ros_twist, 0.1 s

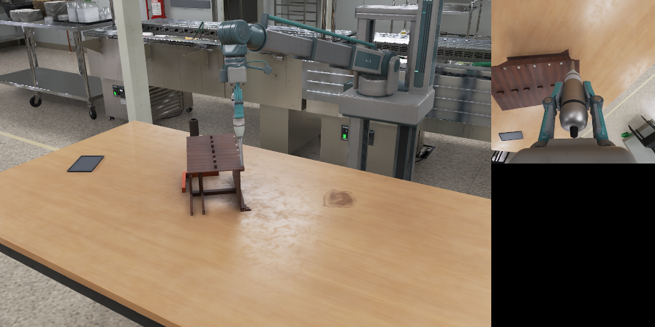R 993 -96 317, 14 12 -98, 76 62 18, 34. Base. Camera 2147 689 763, -76 -51 -40, -54 84 -3

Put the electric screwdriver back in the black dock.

twist: {linear: {x: -0.062, y: -0.051, z: -0.021}, angular: {x: 0.34, y: -0.42, z: -0.07}}
gripper: {position: 0.000}
cmd_vel: {linear: {x: 0.000, y: 0.000}, angular: {z: 0.00}}
